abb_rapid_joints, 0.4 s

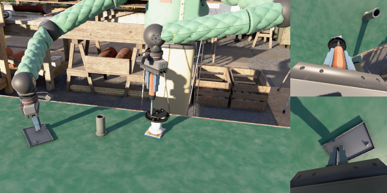R joints 46 51 -57 77 73 -81 -98, 814 -492 27, -6 12 -99, 90 44 0, 7. L joints 86 28 -99 103 83 -79 37, 728 -13 228, 0 -1 -100, -64 -77 1, 29. Torso joints 788. Base. Camera 1753 144 668, -89 -16 -42, -19 98 3
T_ROB_R: MoveAbsJ [46.0,51.5,-57.3,76.7,73.0,-81.1,-97.9], vmax, fine, tool0;
T_ROB_R: g_MoveTo 7.1;
T_ROB_L: MoveAbsJ [85.6,27.6,-99.1,103.0,83.4,-79.3,36.9], vmax, fine, tool0;
T_ROB_L: g_MoveTo 28.6;
Set_torso [787.7];
Set_base [0.0,0.0,0.0];

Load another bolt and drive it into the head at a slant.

T_ROB_R: MoveAbsJ [46.1,51.5,-57.3,76.6,73.0,-81.1,-97.9], vmax, fine, tool0;
T_ROB_R: g_MoveTo 8.6;
T_ROB_L: MoveAbsJ [85.6,27.6,-99.2,103.2,82.9,-79.2,37.2], vmax, fine, tool0;
T_ROB_L: g_MoveTo 0.0;
